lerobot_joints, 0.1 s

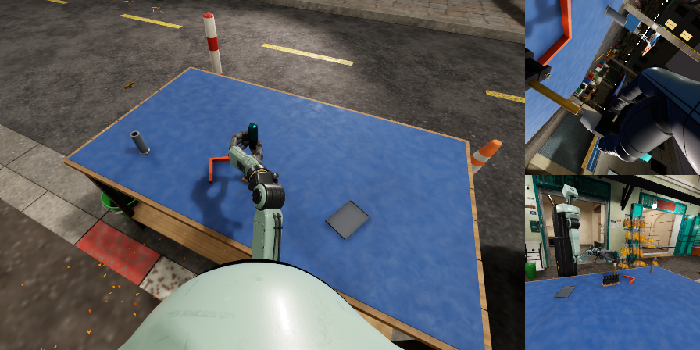R joints 9 0 123 35 -46 -116, 674 -24 227, 92 -37 -11, 37 93 -3, 23, tips 18 31 149, 27 73 150, 5 74 150, -17 73 146. Torso joints 573. Base. Camera 102 -7 786, 61 -6 -79, -10 -100 0
{"j1.pos": 9.1, "j2.pos": 0.1, "j3.pos": 123.1, "j4.pos": 35.0, "j5.pos": -45.9, "j6.pos": -116.4, "grip.pos": 20, "thumb_x.pos": 17.6, "thumb_y.pos": 31.1, "thumb_z.pos": 149.4, "index_x.pos": 27.5, "index_y.pos": 73.4, "index_z.pos": 149.7, "middle_x.pos": 4.7, "middle_y.pos": 73.6, "middle_z.pos": 149.8, "ring_x.pos": -16.7, "ring_y.pos": 72.5, "ring_z.pos": 145.9, "t1.pos": 573.2, "forward.pos": 0.0, "left.pos": 0.0, "turn_left.pos": 0.0}

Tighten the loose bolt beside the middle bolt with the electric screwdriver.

{"j1.pos": 9.1, "j2.pos": -0.1, "j3.pos": 122.4, "j4.pos": 34.9, "j5.pos": -46.0, "j6.pos": -116.5, "grip.pos": 7, "thumb_x.pos": 24.5, "thumb_y.pos": 70.8, "thumb_z.pos": 134.5, "index_x.pos": 26.3, "index_y.pos": 50.5, "index_z.pos": 139.9, "middle_x.pos": 4.9, "middle_y.pos": 66.3, "middle_z.pos": 146.6, "ring_x.pos": -15.4, "ring_y.pos": 66.4, "ring_z.pos": 144.1, "t1.pos": 572.8, "forward.pos": 0.0, "left.pos": 0.0, "turn_left.pos": 0.0}
